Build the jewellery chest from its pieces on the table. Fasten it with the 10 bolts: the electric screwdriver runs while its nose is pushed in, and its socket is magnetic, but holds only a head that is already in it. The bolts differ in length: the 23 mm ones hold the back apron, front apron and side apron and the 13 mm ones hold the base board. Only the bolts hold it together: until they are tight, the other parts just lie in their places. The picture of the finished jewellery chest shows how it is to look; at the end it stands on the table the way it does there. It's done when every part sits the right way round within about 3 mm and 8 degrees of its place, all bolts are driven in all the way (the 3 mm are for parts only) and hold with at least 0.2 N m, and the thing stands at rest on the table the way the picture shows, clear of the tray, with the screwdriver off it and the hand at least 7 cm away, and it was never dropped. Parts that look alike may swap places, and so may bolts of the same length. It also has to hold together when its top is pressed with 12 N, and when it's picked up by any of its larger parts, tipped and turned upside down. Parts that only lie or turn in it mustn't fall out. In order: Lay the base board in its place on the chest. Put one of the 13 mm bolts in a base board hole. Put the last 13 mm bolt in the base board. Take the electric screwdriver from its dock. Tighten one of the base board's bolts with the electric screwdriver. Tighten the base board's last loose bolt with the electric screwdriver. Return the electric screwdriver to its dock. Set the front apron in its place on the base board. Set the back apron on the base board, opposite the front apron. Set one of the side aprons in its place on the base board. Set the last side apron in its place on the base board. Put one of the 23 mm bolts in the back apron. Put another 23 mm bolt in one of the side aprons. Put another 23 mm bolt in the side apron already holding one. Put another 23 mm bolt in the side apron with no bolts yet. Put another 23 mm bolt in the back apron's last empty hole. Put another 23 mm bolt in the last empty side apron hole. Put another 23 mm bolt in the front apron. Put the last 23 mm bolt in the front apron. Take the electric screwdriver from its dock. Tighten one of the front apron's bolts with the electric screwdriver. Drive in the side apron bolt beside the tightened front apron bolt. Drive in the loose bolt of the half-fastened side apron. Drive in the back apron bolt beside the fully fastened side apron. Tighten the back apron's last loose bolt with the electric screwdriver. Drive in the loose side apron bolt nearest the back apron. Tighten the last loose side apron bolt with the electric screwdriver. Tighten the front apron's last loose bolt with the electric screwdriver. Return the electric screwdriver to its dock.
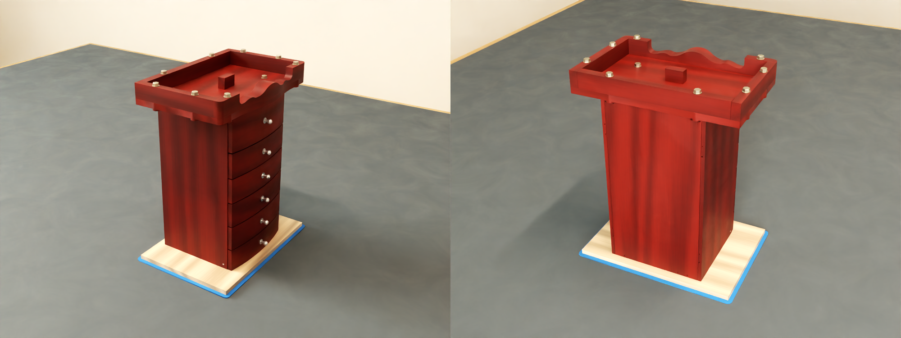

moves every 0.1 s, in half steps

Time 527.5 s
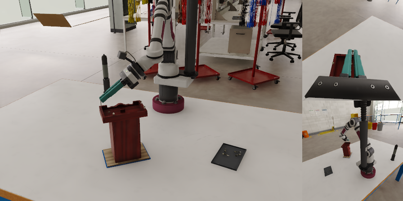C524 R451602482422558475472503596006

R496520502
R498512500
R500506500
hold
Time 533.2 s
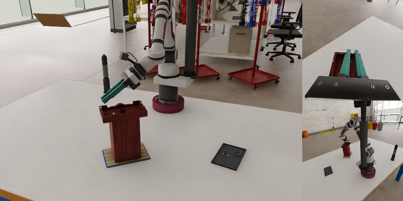C524 R453602482422558475472503596012

hold
hold
hold
hold
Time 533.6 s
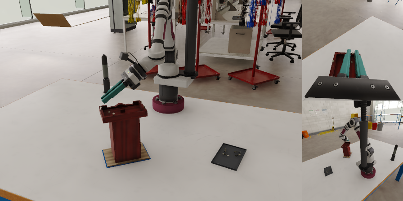C524 R453602482422558475472503596012

hold
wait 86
R502494500
R508486501500500498500
R526480501499504494500
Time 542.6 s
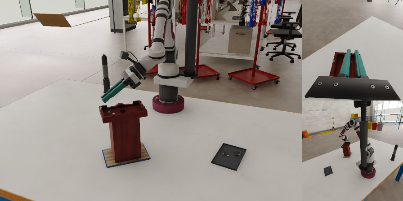C524 R454601482422558475471503596012

R550478502497508488500
R576482500494510481500
R597490501493512475500
R606500502493514471500
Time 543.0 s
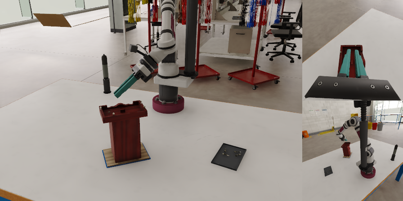C524 R468597482428566478478510597012

R610508502496516467500
R613514501496516465500
R613522499496516463500
R613532499496516463500
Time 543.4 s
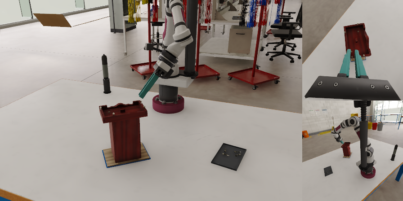C524 R490600483442580482492516598012

R609542498496516461500
R605552498496516459503
R603558495496516459500
R601562495498516462500
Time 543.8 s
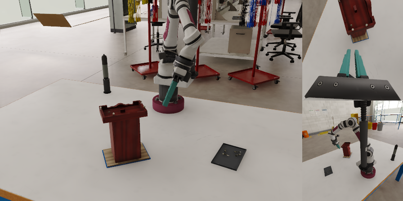C524 R512609482463592485508519598015

R599564495498516462496
R597568495500516462500
R595568495500516464500
R593570494500516464506
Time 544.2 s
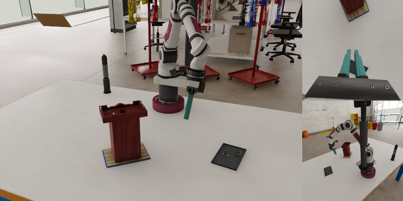C524 R532623481484598489523515596011

R591570494498516464500
R591572494498518466500
R591572492500518468500
R587570492500516468500
